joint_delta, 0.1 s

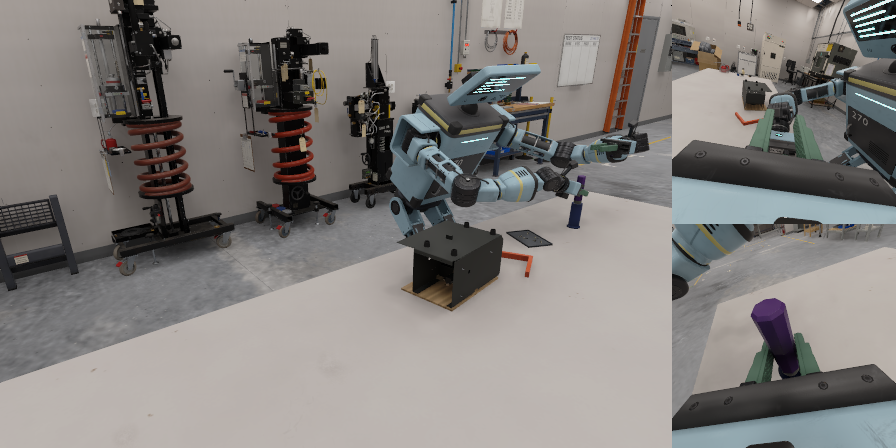R joints 94 11 -73 83 -93 32 -25, 556 173 144, 16 91 -38, 98 -18 0, 29. L joints 92 35 -34 64 -38 93 -69, 579 199 316, -23 -97 1, -97 23 0, 28. Torso joints 363. Base. Camera 1341 -1470 624, -79 50 -35, 55 83 -4

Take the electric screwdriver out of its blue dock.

R501500500501500501501471 L499500500501500499501500 B500500500
